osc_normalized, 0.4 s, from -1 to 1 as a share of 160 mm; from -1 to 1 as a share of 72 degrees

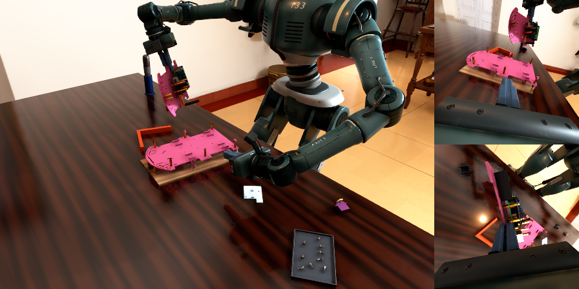R 393 -296 224, -15 31 -94, -69 65 33, 3. L 485 160 102, 0 -96 -26, -100 0 0, 0. Base. Camera 1030 791 634, -54 -67 -51, -78 62 0

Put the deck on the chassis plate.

[-0.036, 0.056, -0.011, 0.020, 0.040, -0.047, 1.00, 0.000, 0.000, 0.000, 0.000, 0.000, 0.000, 1.00, 0.000, 0.000, 0.000]
